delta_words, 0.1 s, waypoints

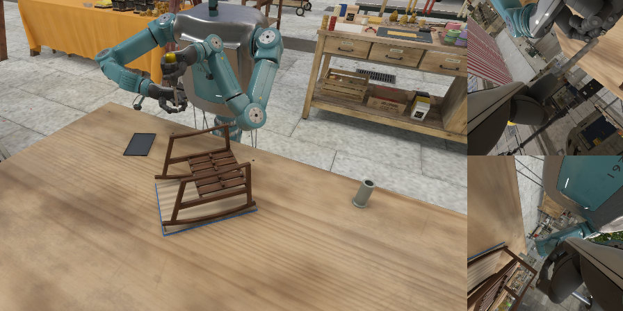R -187 481 802, 52 26 -81, 84 2 54, 0, tips 19 40 106, 20 53 107, 6 45 65. L -189 317 746, -4 2 -100, 100 3 -4, 0, tips 35 -63 103, 20 -36 69, 6 -35 68. Base. Camera 678, 1 65 76, 100 -1 0

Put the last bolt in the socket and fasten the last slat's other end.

R up 1 tipnear 1 ccw 7 tipleft 1t499502499i500497498m500500500 L up 1 away 1 tipaway 0t499498499i501490487m500489490 B500500500
